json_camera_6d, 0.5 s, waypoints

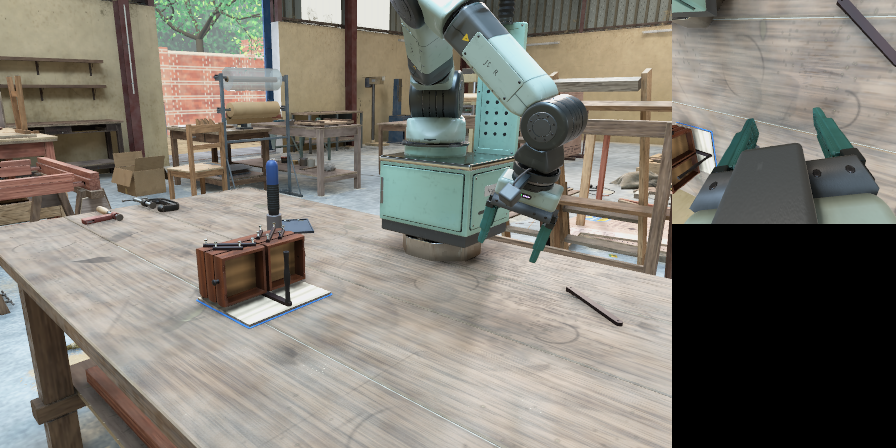R 300 33 850, -10 82 56, 85 36 -38, 79. Camera 389, -1 -97 -26
{"arm": {"position": [0.300, 0.033, 0.850], "rotation": [0.516, -0.443, 0.733, 0.851, 0.360, -0.381], "gripper": 0.079}}

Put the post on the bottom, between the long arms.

{"arm": {"position": [0.440, 0.086, 0.853], "rotation": [-0.072, -0.574, 0.815, 0.997, -0.019, 0.075], "gripper": 0.079}}
